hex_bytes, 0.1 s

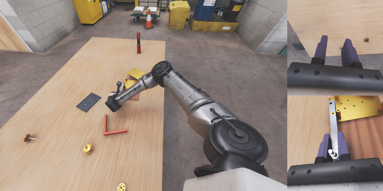R -165 604 535, 5 44 90, 100 0 -5, 14. L -369 333 -178, 0 100 0, 40 0 92, 32. Base. Head -65 50. Camera 647, 0 77 64, 100 0 0

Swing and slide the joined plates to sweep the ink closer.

80A81A8167EC801810FFF800800800800800800A88800800800800800
